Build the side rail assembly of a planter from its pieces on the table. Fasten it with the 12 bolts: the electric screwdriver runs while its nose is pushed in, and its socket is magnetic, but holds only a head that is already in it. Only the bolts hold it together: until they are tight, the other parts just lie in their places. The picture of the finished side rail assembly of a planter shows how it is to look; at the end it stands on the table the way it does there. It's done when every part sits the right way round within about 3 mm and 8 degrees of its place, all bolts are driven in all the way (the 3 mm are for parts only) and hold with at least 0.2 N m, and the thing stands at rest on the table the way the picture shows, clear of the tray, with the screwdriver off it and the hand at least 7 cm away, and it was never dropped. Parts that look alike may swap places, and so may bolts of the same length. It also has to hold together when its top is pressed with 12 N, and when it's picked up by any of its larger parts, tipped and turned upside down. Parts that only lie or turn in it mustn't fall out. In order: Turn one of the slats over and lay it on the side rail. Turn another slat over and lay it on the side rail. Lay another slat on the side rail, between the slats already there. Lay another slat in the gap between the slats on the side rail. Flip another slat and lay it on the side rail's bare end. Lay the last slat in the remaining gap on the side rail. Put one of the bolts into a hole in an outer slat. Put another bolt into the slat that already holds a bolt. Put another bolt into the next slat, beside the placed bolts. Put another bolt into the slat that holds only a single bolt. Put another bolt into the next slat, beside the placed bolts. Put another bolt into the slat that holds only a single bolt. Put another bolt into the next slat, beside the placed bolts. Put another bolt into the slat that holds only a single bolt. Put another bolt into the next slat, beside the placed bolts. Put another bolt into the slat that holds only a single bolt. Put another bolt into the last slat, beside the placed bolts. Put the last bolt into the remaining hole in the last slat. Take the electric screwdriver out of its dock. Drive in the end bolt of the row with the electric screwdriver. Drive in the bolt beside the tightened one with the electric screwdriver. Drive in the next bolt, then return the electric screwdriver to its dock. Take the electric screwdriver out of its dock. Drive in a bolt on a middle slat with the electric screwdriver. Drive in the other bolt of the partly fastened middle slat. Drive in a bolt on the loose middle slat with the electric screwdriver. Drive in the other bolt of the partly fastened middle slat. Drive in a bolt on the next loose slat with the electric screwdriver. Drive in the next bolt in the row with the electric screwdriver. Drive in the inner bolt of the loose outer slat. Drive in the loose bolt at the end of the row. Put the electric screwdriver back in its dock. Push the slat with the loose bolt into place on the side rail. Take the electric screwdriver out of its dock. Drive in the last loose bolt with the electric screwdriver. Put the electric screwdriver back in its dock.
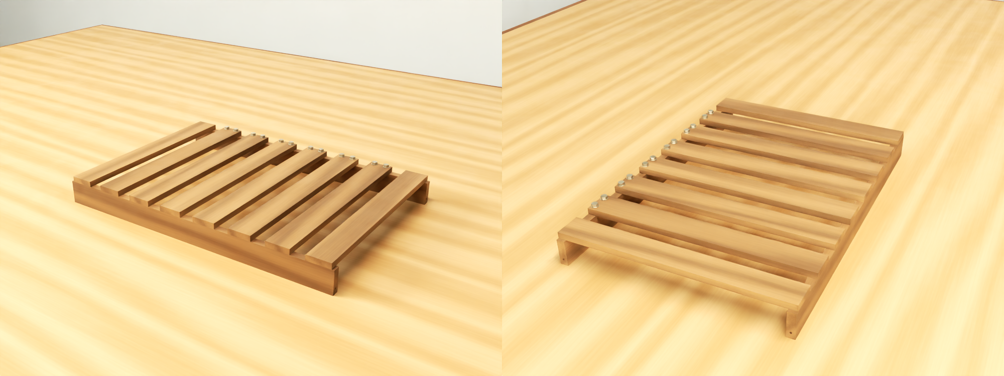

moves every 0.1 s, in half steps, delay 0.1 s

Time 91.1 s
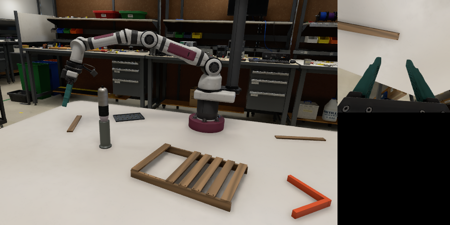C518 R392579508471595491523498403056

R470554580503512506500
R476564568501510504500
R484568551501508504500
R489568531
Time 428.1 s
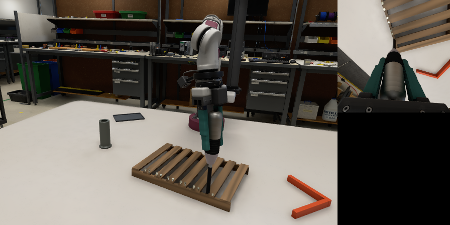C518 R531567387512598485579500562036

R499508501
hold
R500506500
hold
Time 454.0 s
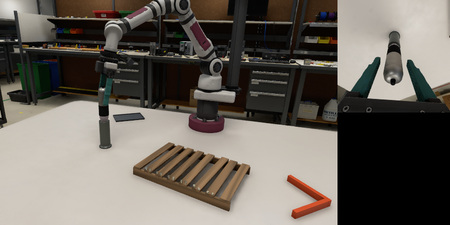C518 R443558467483598490551500414060

R499436499
R500442500
R501458501
R501474501
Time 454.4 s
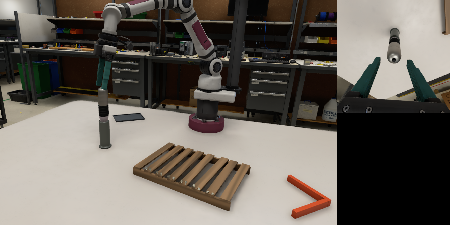C518 R443548467483598490551500414060

R501488501
hold
hold
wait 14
R500494500
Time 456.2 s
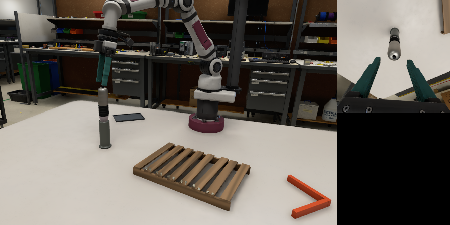C518 R443546467483598490551500414060

R499480501
R499472501500500500505
R500474500
R501490499
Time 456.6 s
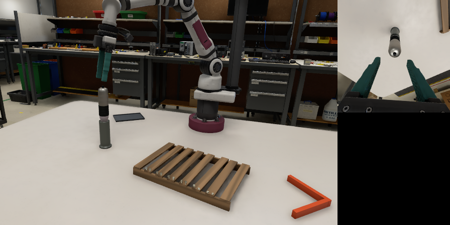C518 R443541467483598490550500414065

R500524500501500499497
R497558500
R500580497
R501586496
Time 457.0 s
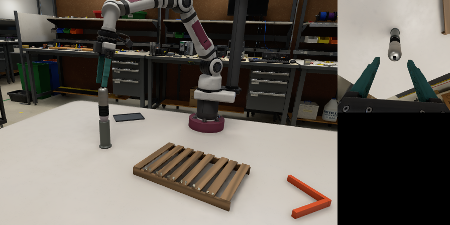C518 R443552467484598491550500414062

R500584497
R500572500
R500558500
R500544500
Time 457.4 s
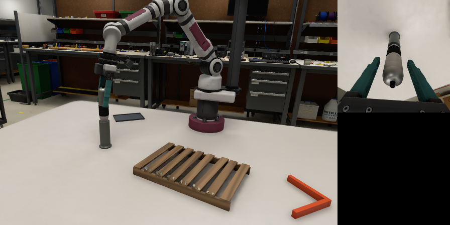C518 R443568467484598491551500414062

R500530500
R500516500
R500506500
hold
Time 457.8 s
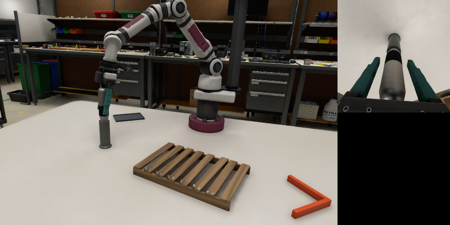C518 R443573467484598491551500414062

hold
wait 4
R501500501500500500460
R503500503500500500460
R503500503500500500460
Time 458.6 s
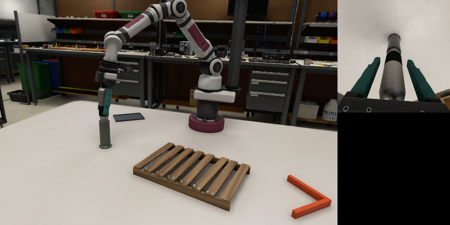C518 R443573467484598491551500414046

hold
R503502500
R503502500500500500490
R503502500500500500490
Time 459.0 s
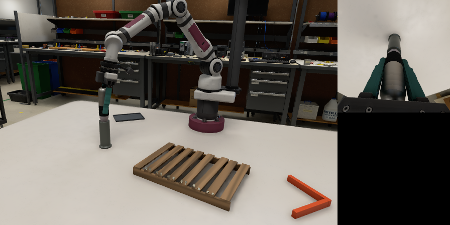C518 R443573467483598490551500414036

R503502500500500497490
hold
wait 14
R503498500
R501484501
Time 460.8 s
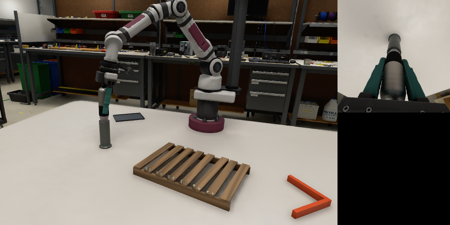C518 R443572467484598490550500414036

R503462503
R503438500
R501422496
R499416496
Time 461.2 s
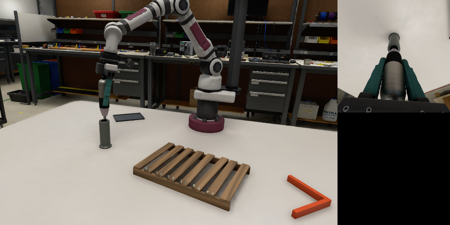C518 R444561467484598490551500414036

R497422497
R497434497
R503450494500496503500
R522466480501486501500
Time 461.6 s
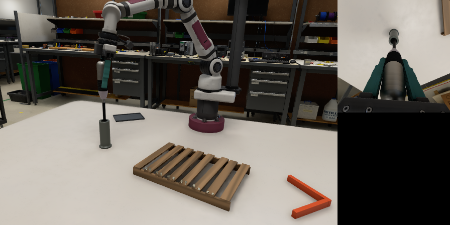C518 R444546466484598490553500415036

R542480463501476499500
R556490445500466500500
R564494434499460499500
R568500430500458497500
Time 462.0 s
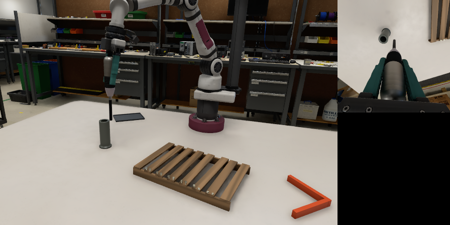C518 R455544455487598488570501429036

R570504428501456499500
R574506427500456500500
R577508427499456499500
R577510430500456497500
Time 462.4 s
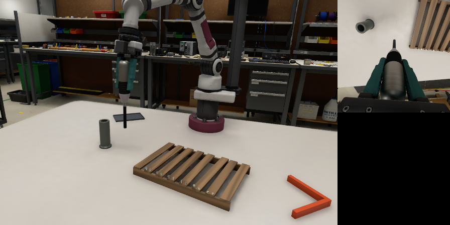C518 R474546437492599485592501460036

R577510432500456497500
R575512428499456499500
R572512425499456499500
R571516427499458499500
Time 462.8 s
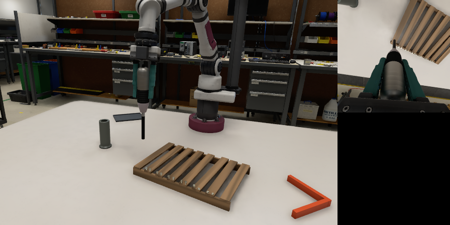C518 R490549422498599484600500492036

R574518427497456500500
R574518430497456500500
R572516431499458499500
R571514430499458499500
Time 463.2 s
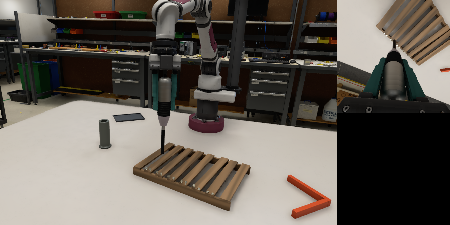C518 R506553406504599485597500525036

R570514431497458497500
R564516437497462497500
R556518445497468500500
R543522458497474500500
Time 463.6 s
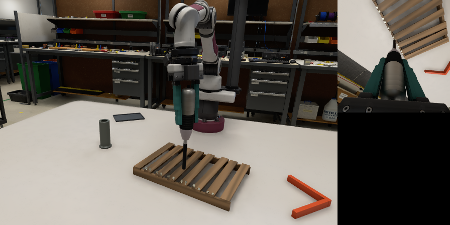C518 R520557394508599486587500550036

R531524468496482499500
R517520480499490499500
R507514490
hold
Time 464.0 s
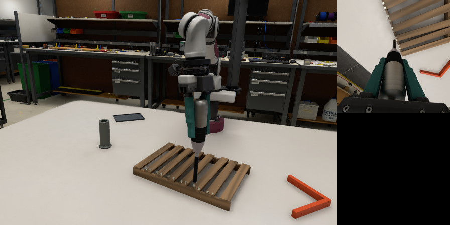C518 R523562390510598486583500555036

hold
hold
hold
R500498500
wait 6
R496486504
R492472511500504500500
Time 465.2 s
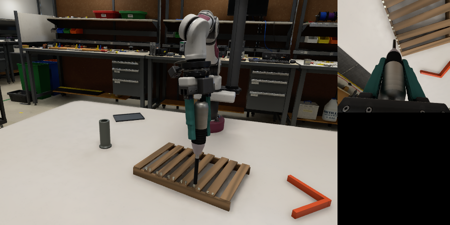C518 R523561390510598486583500555036

R478466526500514500500
R460464542500526500500
R444466557501534501500
R435472567503540500500
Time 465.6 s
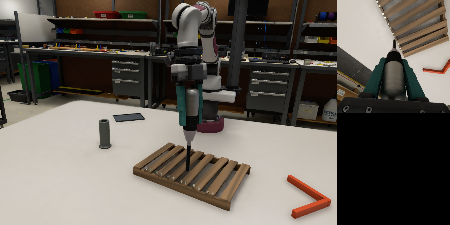C518 R515554399507598483592500540036

R430474572503542500500
R432476573503544500500
R428476575503544500500
R423476573503544500500
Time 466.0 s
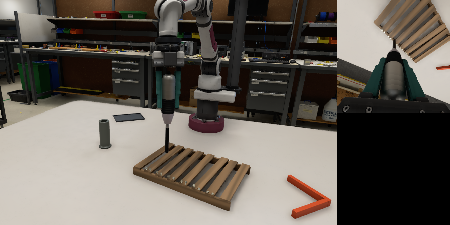C518 R499548415502598482600499508036

R420480571503544500500
R420484568504544501500
R425486566503544503500
R425488569501544501500
